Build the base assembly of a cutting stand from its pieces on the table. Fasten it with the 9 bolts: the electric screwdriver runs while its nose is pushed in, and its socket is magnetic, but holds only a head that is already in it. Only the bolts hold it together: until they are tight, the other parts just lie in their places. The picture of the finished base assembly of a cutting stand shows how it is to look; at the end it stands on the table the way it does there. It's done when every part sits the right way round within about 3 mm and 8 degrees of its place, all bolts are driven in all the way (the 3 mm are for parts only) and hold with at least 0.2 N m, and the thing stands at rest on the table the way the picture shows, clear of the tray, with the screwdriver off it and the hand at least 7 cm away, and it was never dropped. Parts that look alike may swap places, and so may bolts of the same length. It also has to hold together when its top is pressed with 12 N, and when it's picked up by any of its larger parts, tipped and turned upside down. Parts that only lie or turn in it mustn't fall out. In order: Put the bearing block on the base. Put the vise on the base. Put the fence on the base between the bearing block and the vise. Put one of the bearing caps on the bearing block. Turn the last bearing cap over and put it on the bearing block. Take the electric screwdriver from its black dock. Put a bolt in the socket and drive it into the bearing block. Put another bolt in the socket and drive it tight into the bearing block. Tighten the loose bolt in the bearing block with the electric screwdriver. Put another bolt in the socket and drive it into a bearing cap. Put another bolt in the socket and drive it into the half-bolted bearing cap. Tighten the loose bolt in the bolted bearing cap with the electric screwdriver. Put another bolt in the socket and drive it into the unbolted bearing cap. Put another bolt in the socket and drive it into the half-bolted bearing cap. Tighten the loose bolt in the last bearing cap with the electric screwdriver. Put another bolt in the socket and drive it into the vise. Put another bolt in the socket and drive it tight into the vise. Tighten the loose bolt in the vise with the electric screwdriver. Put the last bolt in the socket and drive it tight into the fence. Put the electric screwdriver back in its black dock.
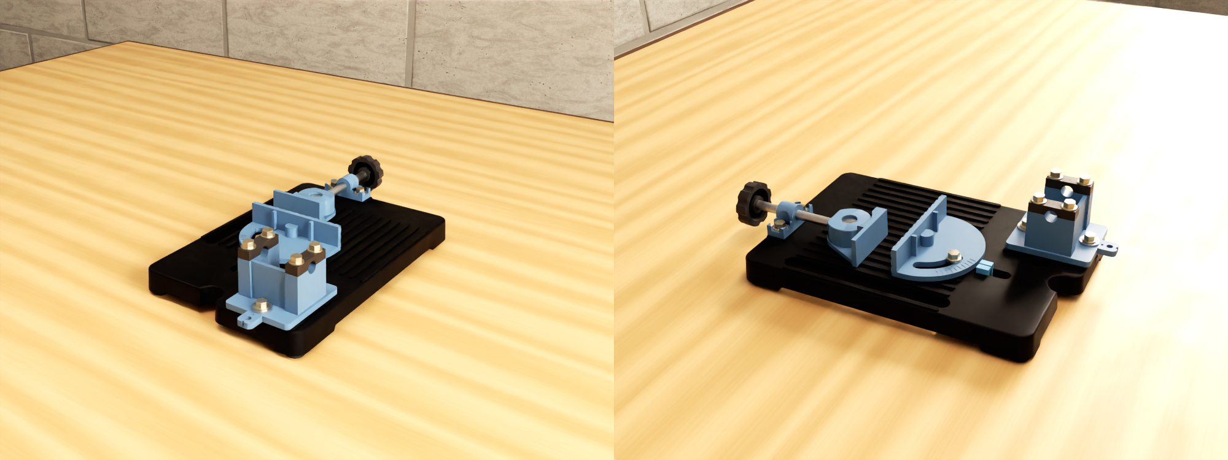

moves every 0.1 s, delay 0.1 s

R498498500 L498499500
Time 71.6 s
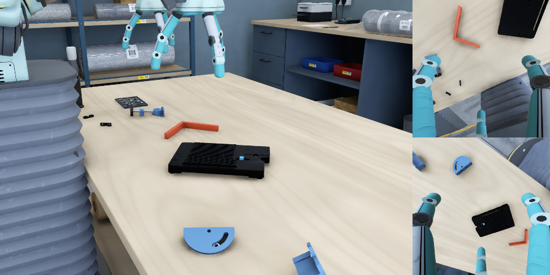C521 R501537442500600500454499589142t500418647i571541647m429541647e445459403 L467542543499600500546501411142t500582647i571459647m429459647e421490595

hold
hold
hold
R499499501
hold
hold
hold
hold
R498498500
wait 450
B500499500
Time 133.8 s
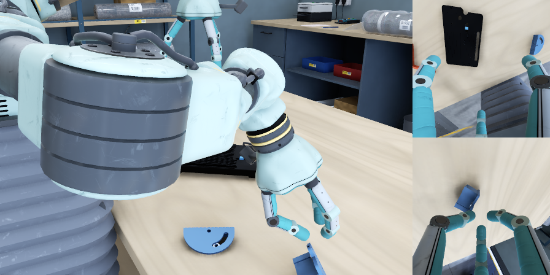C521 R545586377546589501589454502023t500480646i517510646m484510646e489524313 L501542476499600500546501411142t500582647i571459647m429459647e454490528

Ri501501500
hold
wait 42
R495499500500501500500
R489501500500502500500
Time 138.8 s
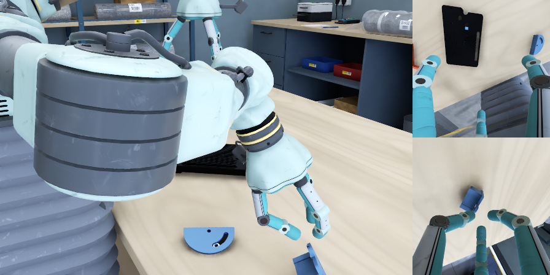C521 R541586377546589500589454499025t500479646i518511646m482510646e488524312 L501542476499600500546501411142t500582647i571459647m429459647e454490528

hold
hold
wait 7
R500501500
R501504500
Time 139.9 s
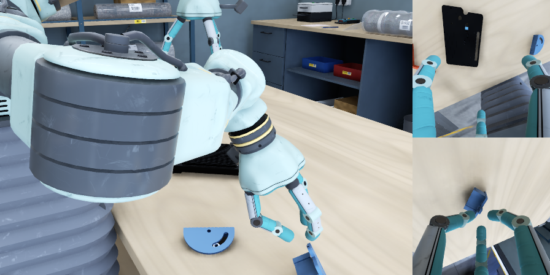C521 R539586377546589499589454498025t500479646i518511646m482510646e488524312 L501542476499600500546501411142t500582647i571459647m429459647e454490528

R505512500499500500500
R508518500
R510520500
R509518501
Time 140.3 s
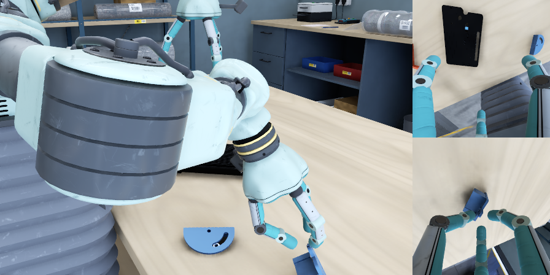C521 R541590377546589498589454498025t500479646i518511646m482510646e489525313 L501542476499600500546501411142t500582647i571459647m429459647e454490528

R507514501
R504510500
R502505500
hold
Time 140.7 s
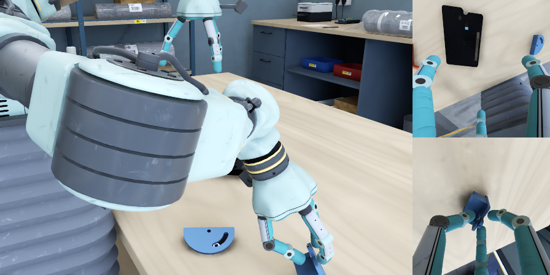C521 R544597377546589498589454498025t500479646i518511646m482510646e491527315 L501542476499600500546501411142t500582647i571459647m429459647e454490528

hold
Rt500501500i499500500m501499500
Rt500504500i496498500m504498500
hold
Rt500504500m504498500
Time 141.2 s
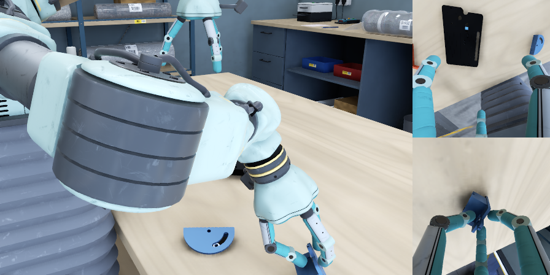C521 R544597377546589498589454498023t500481646i518511646m483510646e491527315 L501542476499600500546501411142t500582647i571459647m429459647e454490528

Rt500504500i496498500m504497500
Rt500504500i496498500m504497500
Rt500504500i496498500m504497500
Rt500504500i496497500m499500500
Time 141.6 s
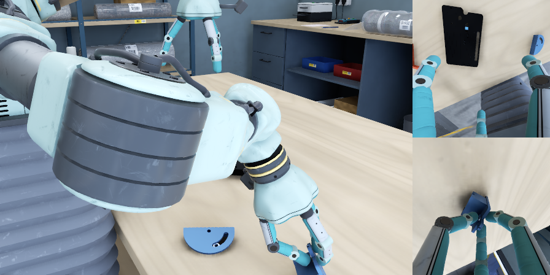C521 R544597377546589498589454498013t500486646i513508647m488508647e491527315 L501542476499600500546501411142t500582647i571459647m429459647e454490528

Rt500499500i496497500
Ri496497500
Ri495496500
Ri494496499
Ri494495499
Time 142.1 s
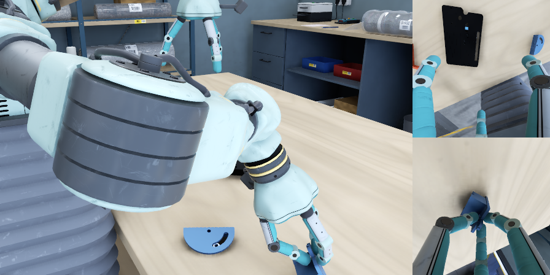C521 R544597377546589498589454498011t500486646i509506648m487508647e491527315 L501542476499600500546501411142t500582647i571459647m429459647e454490528

Rt500506498i491493494m509495496
Rt500515492i482488485m519489488
Rt500523487i474483476m527484480
Rm524487481
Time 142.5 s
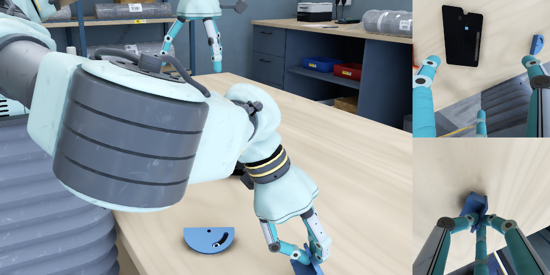C521 R544598377546589498589454498000t500489645i503503645m492504644e491527315 L501542476499600500546501411142t500582647i571459647m429459647e454490528

hold
Rt500520488i479486481m519489485
hold
hold
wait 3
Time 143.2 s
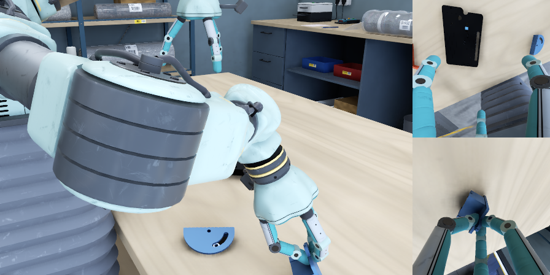C521 R544598377546589498589454498000t500490645i501502643m496502642e491527315 L501542476499600500546501411142t500582647i571459647m429459647e454490528

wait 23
R498496500 Lt500492500i493504500m507504500
R498492500 L498500501500499499500t500488500i489506500m511506500
R499484500 L497501501499497498500t500489500i490506500m510506500
R499474501 L496502502497495497500t500494500i498501500m502501500
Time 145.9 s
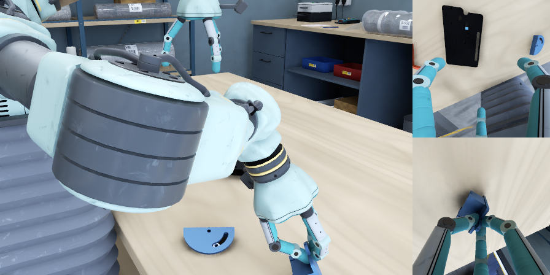C521 R544597376546589498589454498000t500490645i501502643m496502642e491527315 L501542476500600500547500412129t500573647i563464647m437464647e454490528

R499467501 L494503503494491495500t500494502i490506502m510506502
R498464501 L492506504492486492500t500481502i472516501m528516501
R497465502500501500500 L490509505489481490500t500467500i454526495m546526495
R496468506500501501500 L489511505486478489500t500465496i457525489m543525489
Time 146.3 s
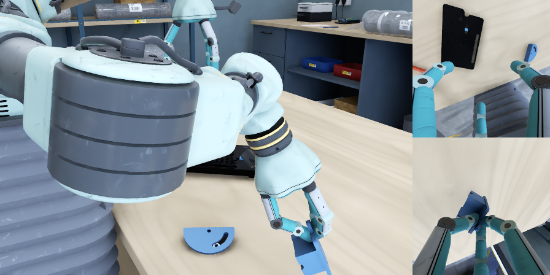C521 R544586377546589498589454498000t500490645i501502643m496502642e490525314 L499544477507600494558490419093t500559649i545474649m455474649e452494534

R493474514501503502500 L488513506483475488500t500511497i518490498m482490498
R488481527502504503500 L487514507480474489500t500527499i536480502m464480502
R483487539503506505500 L487515507478474490500
R478489550503508506500e538499539 L487515507477474491500
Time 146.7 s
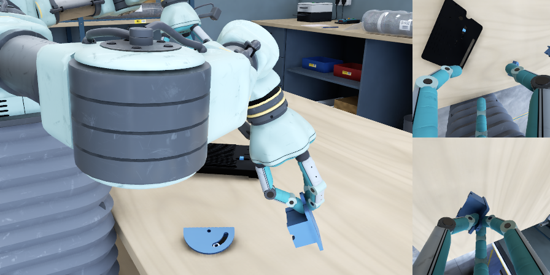C521 R541578383543590498590457494000t500490645i501502643m496502642e493523316 L496549478526594478576466445097t500560647i547473648m453473648e445509547

R476489556504509507500 L487515506476475492500i506496499m494496499e468559525
R474489558504510508500e541497552 L487515506474476492500
R473491558504510508500 L487517506473477494500
R474489558503510508500 L488514506472478495500
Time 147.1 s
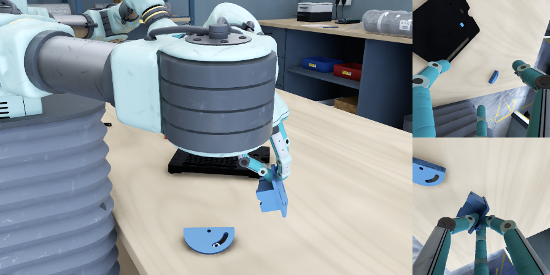C521 R533575403535594498592466482000t500490645i501502643m496502642e506524331 L493555480545581462583446484117t500566647i558467647m442467647e433530557

R474490558503510508500 L487515505471479496500
R474490557503510508500 L487516505470481496500
R474490557503510508500 L487516505469483497500
R474490557503510507500e517505564 L487515505468484498500
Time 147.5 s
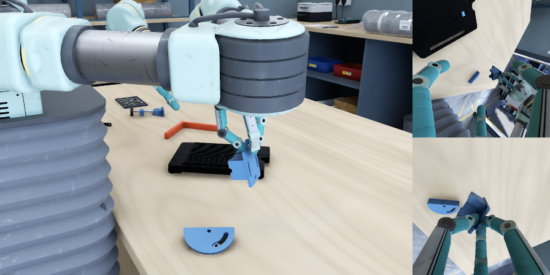C521 R524572424525597498592476469000t500490645i501502643m496502642e518522353 L489560481560561449579444526117t500567647i558467647m442467647e416551560

R474489557503510507500 L488516505467486499500e439554485
R474489558503510508500 L488517505466487499500
R475487558503510508500 L489514506466489499500
R474491557502510508500 L488517504467491500500
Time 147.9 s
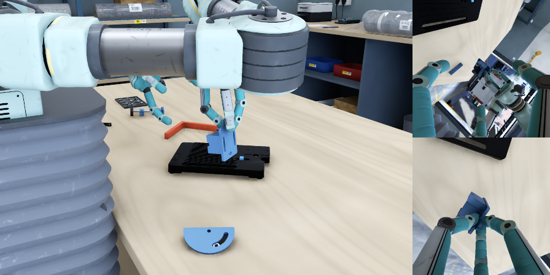C521 R515569445516599499589485456000t500489645i501502644m496502642e523522376 L486565483571537440570461560117t500567647i558466647m442466647e395572557

R474491557502510508500 L489515504469494501500
R474490557501510508500 L491513503472495501500
R476491552501510507500 L493511502477497500500
R480492544501508506500 L495508501482498500500
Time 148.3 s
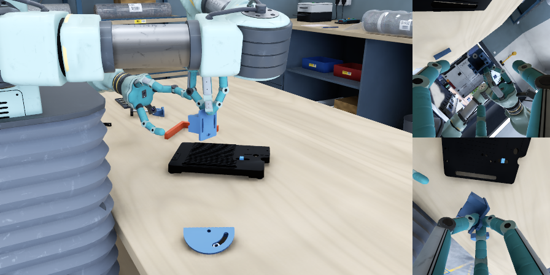C521 R504566469504600498583495444000t500489645i501502644m496502642e522522404 L482571485576512436565491575117t500567647i558466647m442466647e374585546

R485493532501506504500 L496505501488499500500
R491495519501504503500 L498502499493499500500
R495496509
hold
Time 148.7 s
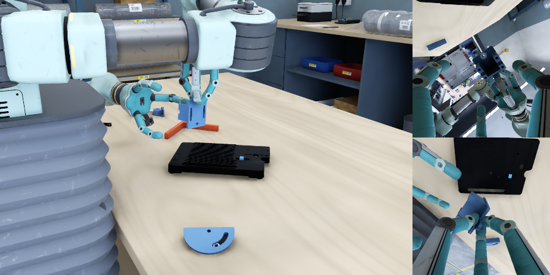C521 R500565478500600499579499439000t500489645i501502644m496502642e519522413 L481572485577505436564499577117t500567647i558466647m442466647e371587544

hold
hold
hold
hold
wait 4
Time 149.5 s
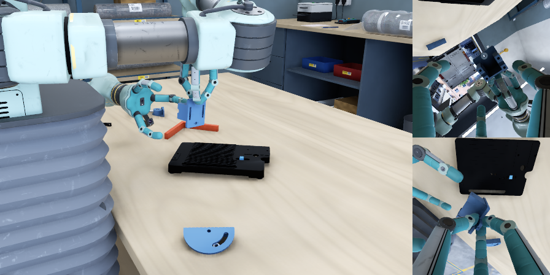C521 R500565479500600499579499439000t500490645i501502644m496502642e519522413 L481572485577505436564500577117t500567647i558466647m442466647e371588543

hold
hold
hold
hold
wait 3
